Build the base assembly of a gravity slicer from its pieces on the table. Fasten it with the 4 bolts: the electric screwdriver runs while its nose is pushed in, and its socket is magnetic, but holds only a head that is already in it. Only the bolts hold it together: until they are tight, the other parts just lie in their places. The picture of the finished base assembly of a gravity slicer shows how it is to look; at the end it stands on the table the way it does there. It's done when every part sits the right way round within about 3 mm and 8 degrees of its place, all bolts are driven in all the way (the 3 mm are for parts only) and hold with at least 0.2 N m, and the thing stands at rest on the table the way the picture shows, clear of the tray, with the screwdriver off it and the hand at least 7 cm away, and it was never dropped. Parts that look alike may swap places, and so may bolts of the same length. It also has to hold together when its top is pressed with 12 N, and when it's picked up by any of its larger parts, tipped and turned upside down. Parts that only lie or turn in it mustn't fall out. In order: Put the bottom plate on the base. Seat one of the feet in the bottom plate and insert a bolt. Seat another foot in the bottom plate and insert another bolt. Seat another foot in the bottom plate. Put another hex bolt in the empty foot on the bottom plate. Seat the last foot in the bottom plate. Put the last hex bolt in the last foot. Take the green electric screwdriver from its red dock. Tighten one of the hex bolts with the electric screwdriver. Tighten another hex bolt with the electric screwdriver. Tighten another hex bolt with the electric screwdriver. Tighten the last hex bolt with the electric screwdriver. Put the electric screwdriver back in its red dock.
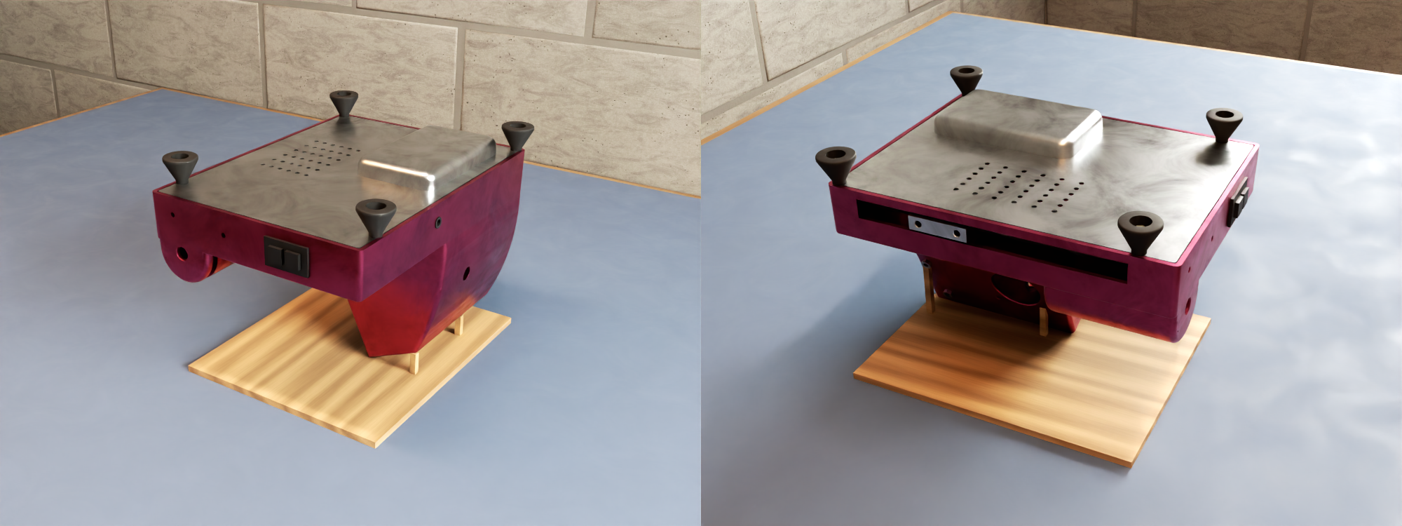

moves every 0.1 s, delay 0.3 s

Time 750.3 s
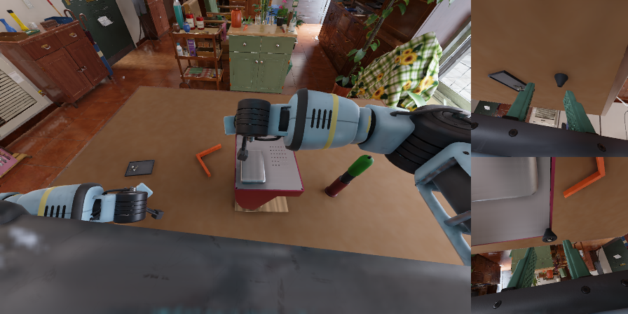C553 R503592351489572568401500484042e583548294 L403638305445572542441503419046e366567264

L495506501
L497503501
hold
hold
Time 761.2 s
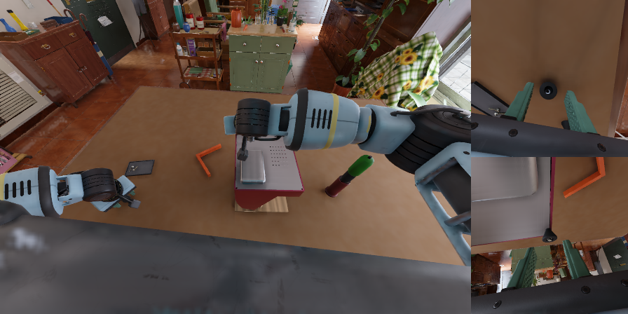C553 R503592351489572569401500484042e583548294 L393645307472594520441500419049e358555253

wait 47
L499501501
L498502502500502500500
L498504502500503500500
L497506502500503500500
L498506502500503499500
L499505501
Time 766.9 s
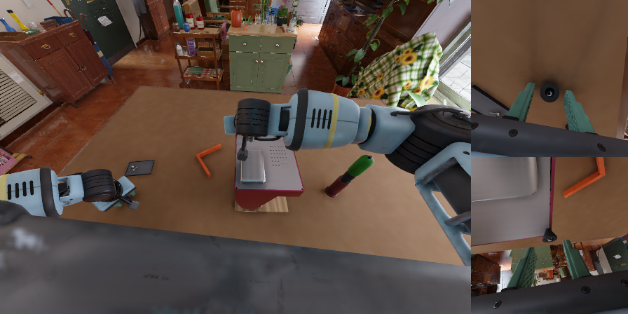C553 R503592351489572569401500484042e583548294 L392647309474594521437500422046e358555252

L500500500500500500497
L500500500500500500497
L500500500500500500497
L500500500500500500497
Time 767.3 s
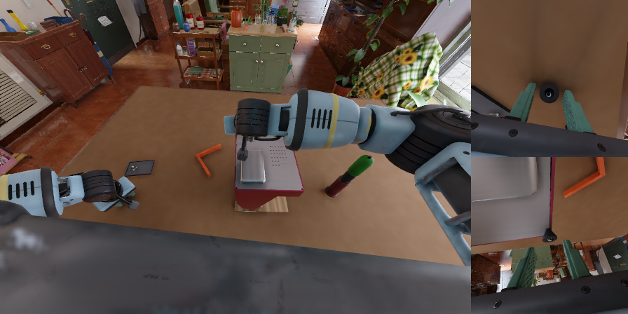C553 R503592351489572569401500484042e583548294 L392648309474594521437500422043e358555252

L500500500500500500497
L500500500500500500497
L500500500500500500497
L500500500500500500497
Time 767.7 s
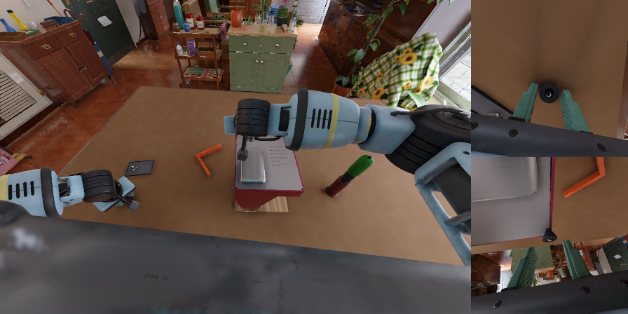C553 R503592351489572569401500484042e583548294 L392648309474594521437500422037e358555252

L500500500500500500497
L500500500500500500497
L500500500500500500497
L500500500500500500497
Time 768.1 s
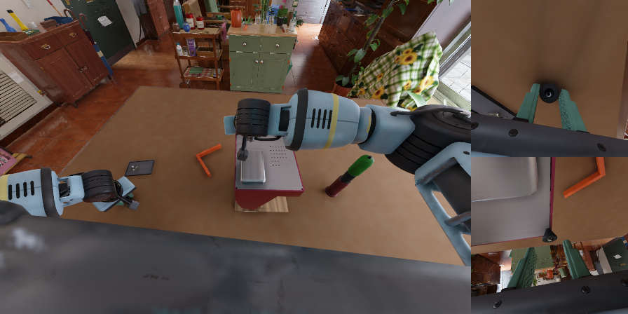C553 R503592351489572569401500484042e583548294 L392648309474594521437500422031e358555252

hold
L500500500500500500497
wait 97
R502499500500501500500 L500498500
R505499499500502501500 L501495500
R510497498499503502500 L502490500499500499500
R515496497497504503500 L504486500499499498500
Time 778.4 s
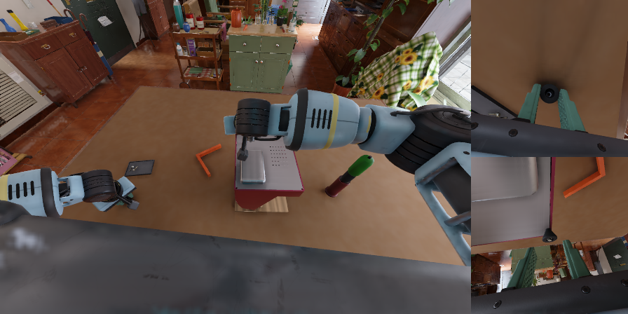C553 R503592351489572569401500484042e583548294 L392648309474594521437500422028e358555252

R523493497497506504500 L509482500498499496500
R528492496496508506500 L516478499497499494500
R533490495495510506500 L523476498497498492500
R536490494495511507500 L529475497497497491500
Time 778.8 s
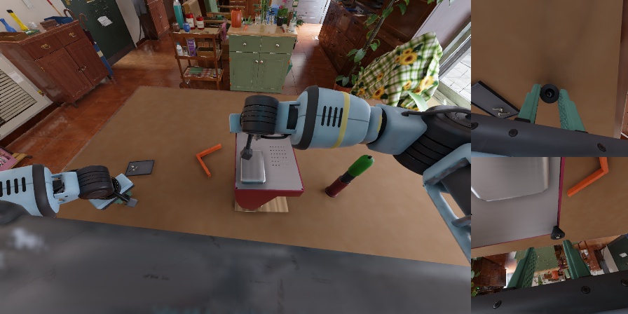C553 R508590350490573567401496489042e587548293 L393643309476595520438501421028e357553251

R539489494495512507500 L535475498496498491500e503496509
R541489493495512507500 L540475498496498491500
R542488493495513507500 L544475498496498491500
R543490493494513507500 L546477497495497491500
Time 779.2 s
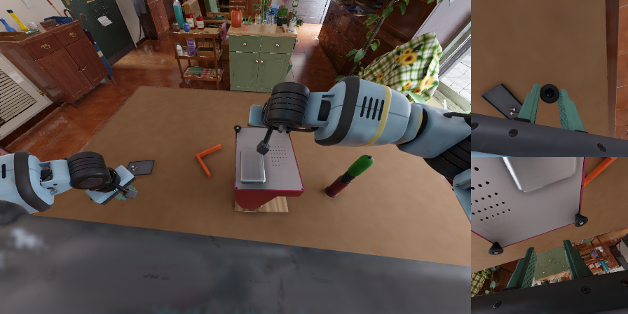C553 R522586348493577564401486505042e598547289 L404632308487598515441505420028e357551251

R544486493495514507500 L547475498495497490500
R545486493495515507500 L548476497495498490500e512501526
R545487493495515507500 L550477496496498491500
R544488493495514506500 L550477497496498492500
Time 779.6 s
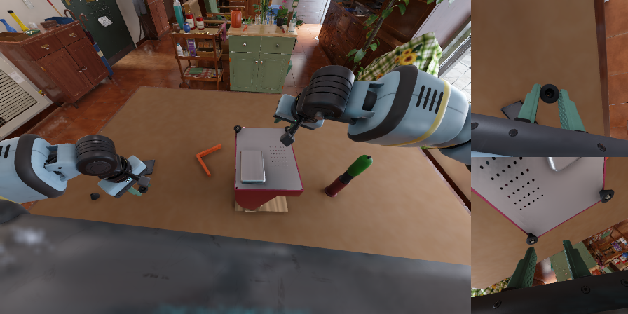C553 R541582346496581559406477525042e611546281 L423622307500600509445507417028e360552259

R541489494495514506500 L551477497495498491500
R540492494495514506500 L552479497495498491500
R537494493496514506500 L553480497495498491500e527502533
R534496493496513505500 L554479497495498491500
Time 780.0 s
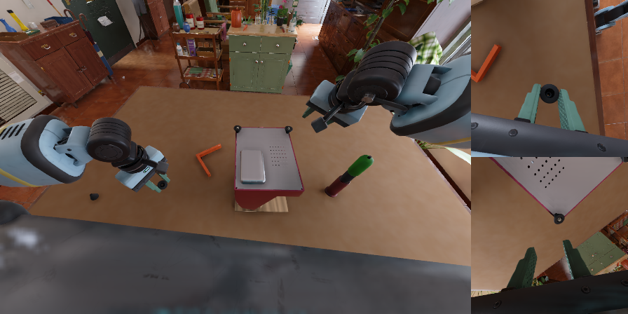C553 R560575342500585553417471547042e622543272 L444611306513599503448509415028e366553270

R530498495496512504500 L555479497495498491500
R526500496497510503500 L554480497495498491500
R519503497498508502500 L554481497495497492500
R514504498499506502500 L553482496495498492500e536501525
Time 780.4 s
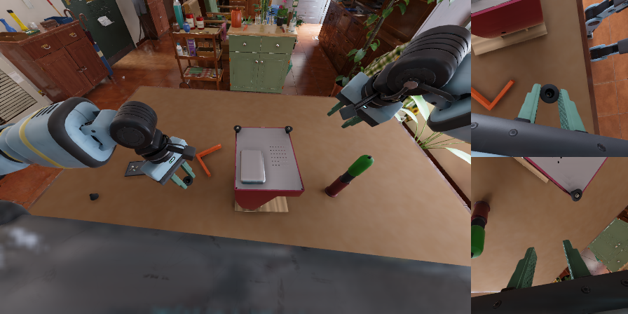C553 R575573339503588547430468564042e629543263 L467602304526597496452509413028e377554284

R508504499499503501500e504498495 L554484496495498491500
R504503499 L554485496495498491500
L554486497495498491500
L554486498495498491500e539502514
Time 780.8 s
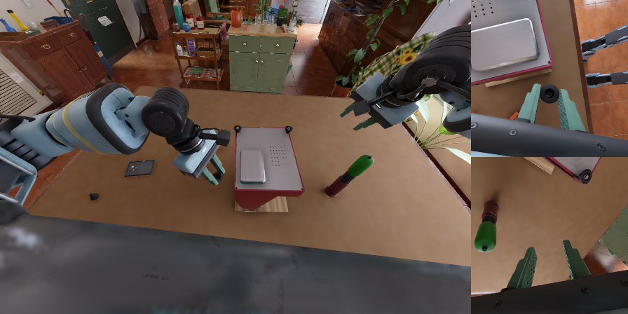C553 R583574338504590544439467572042e632543259 L491594303537592490456508411028e393555297

L554489497494498491500
L552490497494498492500
L550494497494498492500
L547495498495498492500
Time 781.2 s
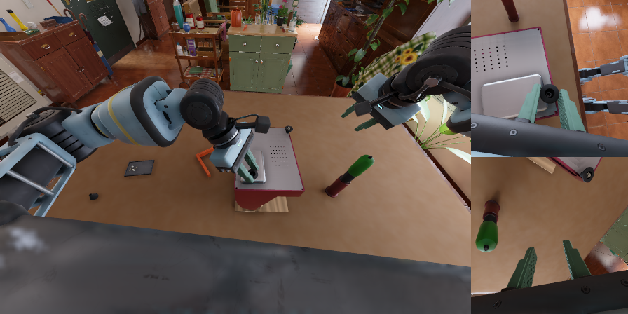C553 R583574338505590544439468572042e632542258 L514588301549586484459506409028e410557304

L542501498495498492500
L537505498495498493500
L530510498496499494500e520511498
L524514499498499496500
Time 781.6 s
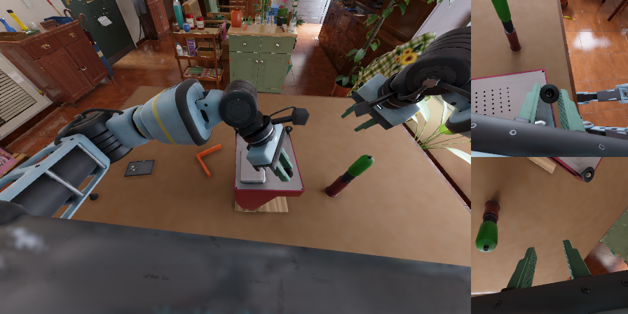C553 R583574338505590544439468572042e632542258 L535585300559578478462502407028e427560307

L516518499499499497500
L510519499
L505519500
L502515500
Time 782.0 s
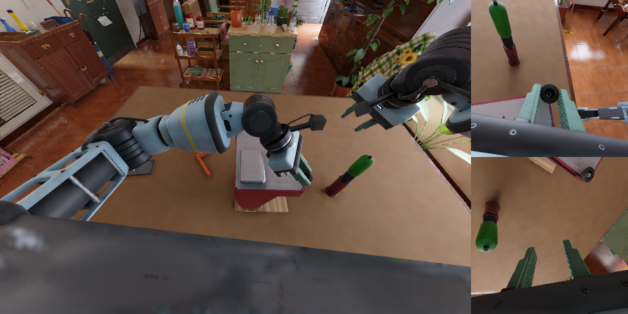C553 R583574338505590544439468572042e632542258 L548590299564572475464500407028e436565307

L501511500
L500507500
hold
hold
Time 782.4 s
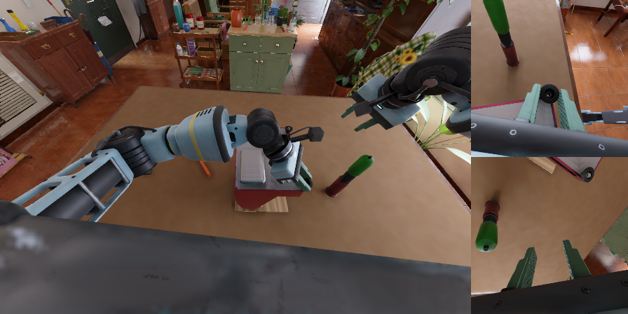C553 R583574338505590544439468572042e632542258 L550597299565571475464500407028e438570305

hold
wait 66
L500501500499500500500
hold
L499501499
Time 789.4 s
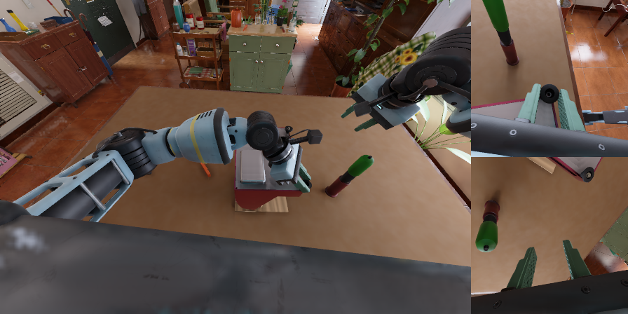C553 R583574338505590544439468572042e632542258 L550599299565571475464500407028e438571305

L499502499499500499500
L498503499
L499502499499500499500
hold
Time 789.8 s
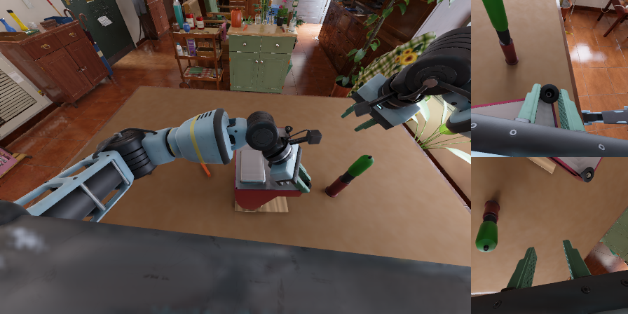C553 R583574338505590544439468572042e632542258 L550599299565571474464499407028e438571305

L500501500
hold
hold
hold
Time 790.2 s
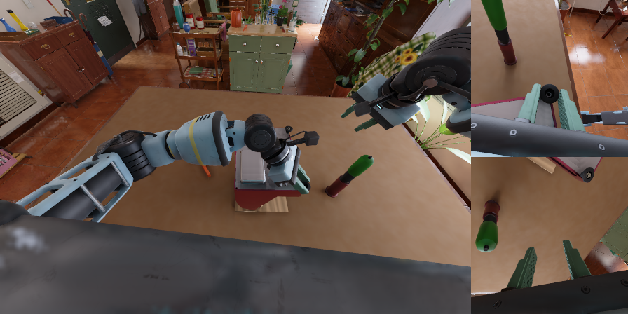C553 R583574338505590544439468572042e632542258 L549600299566570473464498407028e437573304

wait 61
L500499500
hold
hold
L500501500
L500502500
L500503500
L500500500
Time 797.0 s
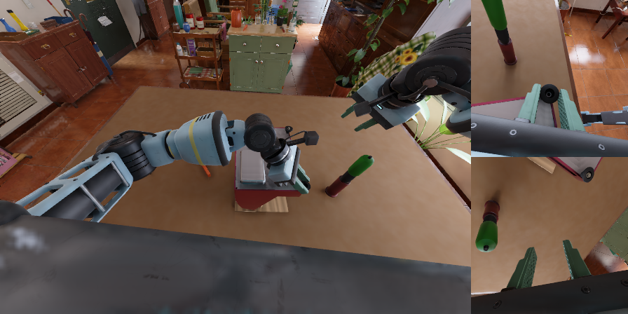C553 R583574338505590544439468572042e632542258 L549600299566570473464498407028e437573304

hold
hold
hold
hold
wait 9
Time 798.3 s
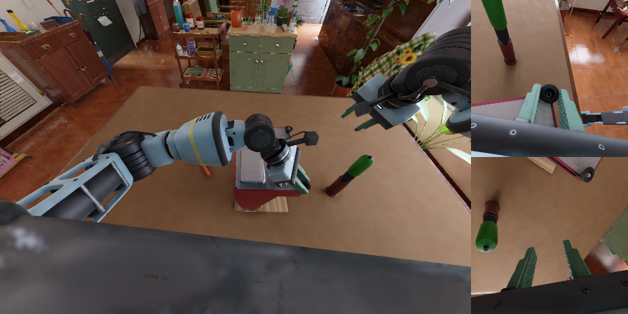C553 R583574338505590544439468572042e632542258 L549600299566570473464498407028e437573304

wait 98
L499500500
L499500500500499499500
L499500500
L499500500
hold
hold
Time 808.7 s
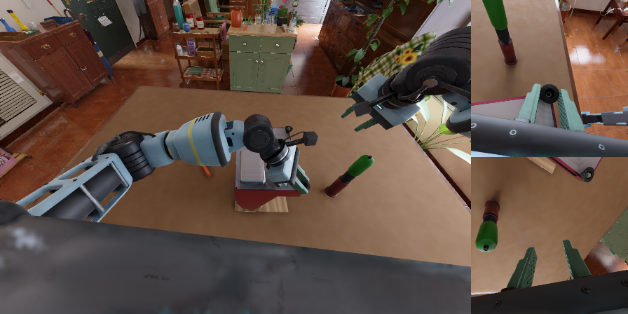C553 R583574338505590544439468572042e632542258 L549600299567569474465499406028e437573304

hold
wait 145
L500500500500500500514
hold
hold
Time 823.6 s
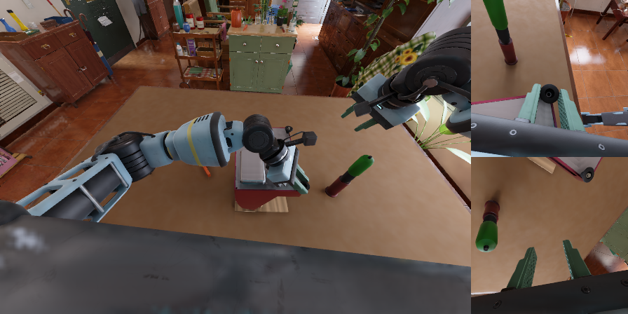C553 R583574338505590544439468572042e632542258 L549600299567569474465499406028e436573304

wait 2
L499498500
L496496501
L493493503
L489490504
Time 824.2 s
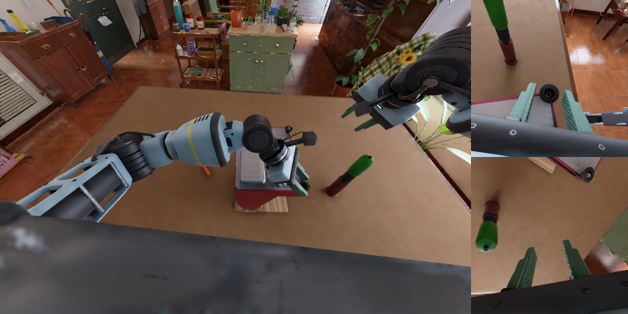C553 R583574338505590544439468572042e632542258 L549600299567569474465499406042e436573304

L487487505
L487487505
L490489504
L494493503
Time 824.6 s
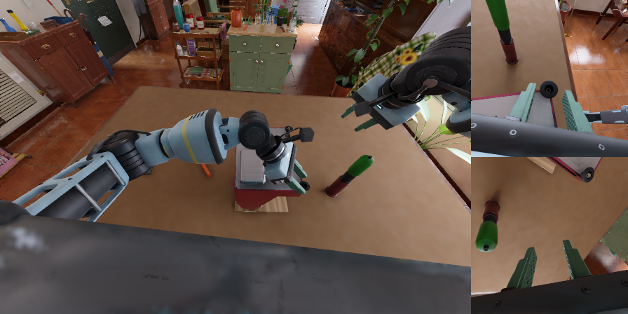C553 R583574338505590544439468572042e632542258 L546597300567569474465499406042e434572304

L497496501
hold
hold
hold
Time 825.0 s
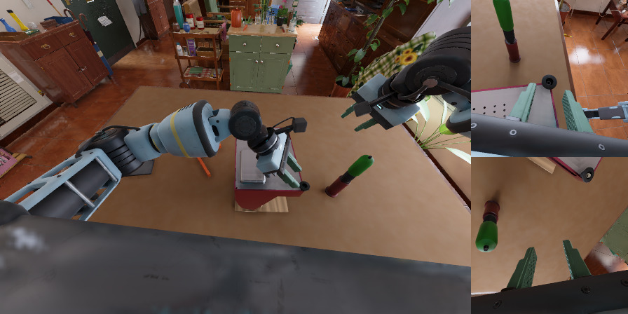C553 R583574338505590544439468572042e632542258 L541592301567569474465499406042e430570305

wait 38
L498500501
L495499502499499501503
L488497503498497502500
L481496505497496503497
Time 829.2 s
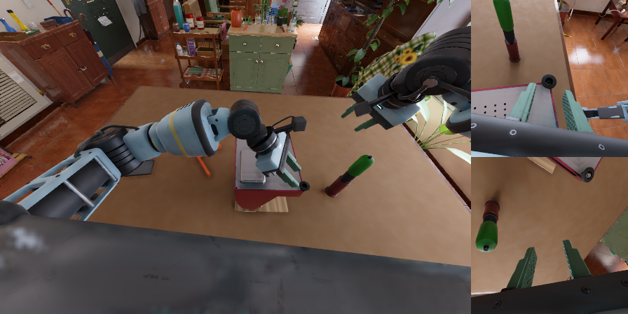C553 R583574338505590544439468572042e632542258 L541592301567569474465499406042e430570305

L473496508496495505500
L466497510495493506497
L459498512494492507500e468490496
L454500513493491508497
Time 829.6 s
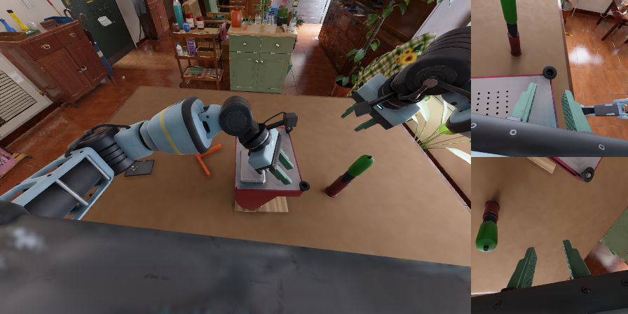C553 R583574338505590544439468572042e632542258 L535591303566571475469494405040e426569305

L450502514493490509500
L449505514493490509496
L448506515493489509500
L448508516493489509500e465490486
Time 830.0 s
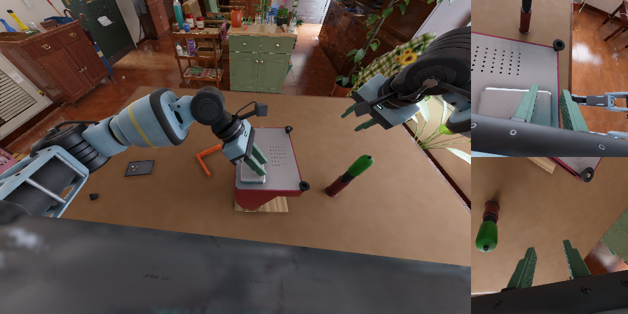C553 R583575338505590544439468572042e632542258 L517590308561576476483483403035e412565303

L447509517494489509500
L447510517494489509496
L447511516494488509500
L448511515495488508500
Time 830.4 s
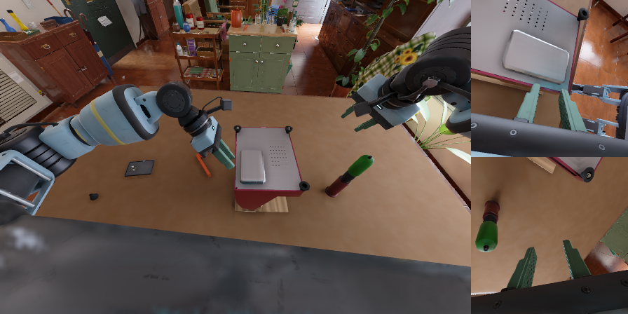C553 R583574338505590544439468572042e632542258 L494593315555581478502472404031e396562297

L448512515495489508500
L449513515495489508496e479492483
L449514515496488509500
L450515514496488509500
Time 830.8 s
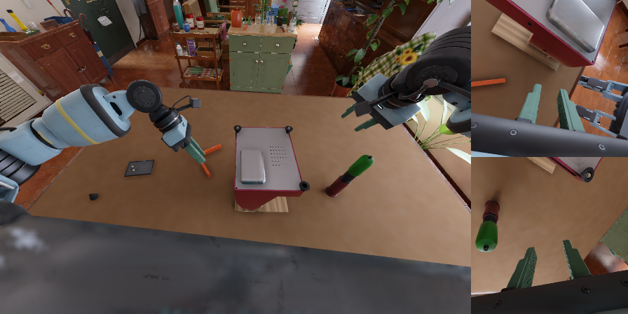C553 R583574338505590544439468572042e632542258 L471598322548585480523466409027e384560289

L451516514496488508500
L450516515496488508497
L450516514497488508507
L450518514497487508500
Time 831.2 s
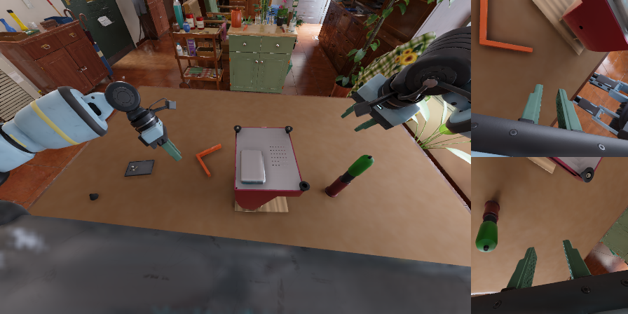C553 R583574338505590544439468572042e632542258 L449604328541589482542464417023e376557282

L450519514497487508500e493496492
L450519515497487508500
L450519515498486508500
L451522514498486508503
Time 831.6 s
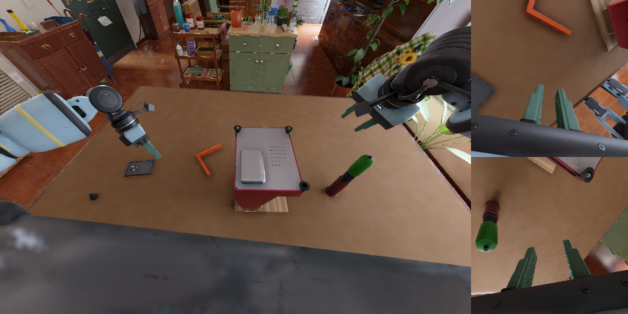C553 R583574338505590544439468572042e632542258 L428611334534593484561465429020e371557276

L454521514498486508500
L456521514498487507497
L460521513499488507500
L464521511500488507500
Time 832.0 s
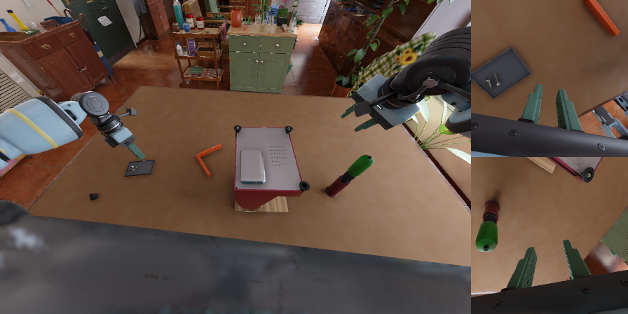C553 R583575338505590544439468572042e632542258 L406620340526596487578471444023e370557275

L469520509500489506500e505503506
L474521507500491505500
L481520506500494504500
L487520503500496503503
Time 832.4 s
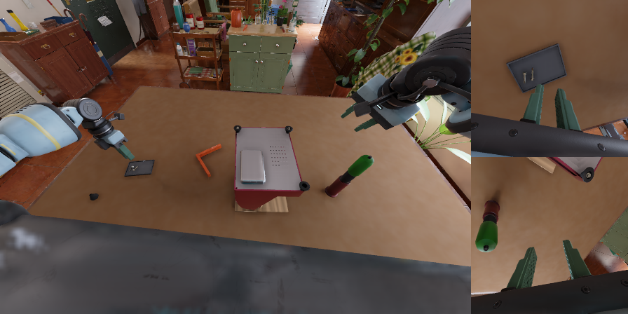C553 R583575338505590544439468572042e632542258 L389629345519598489589478461020e371559276

L492518501
L495515500500499501497
L499511500
L501507500
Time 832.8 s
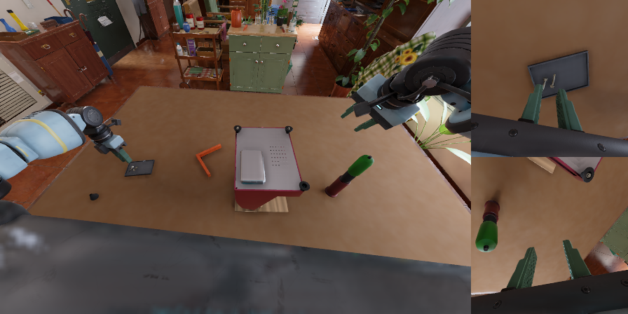C553 R583575338505590544439468572042e632542258 L382638347515598490593482468023e374562279

hold
hold
L500500500
L500500500500500500503
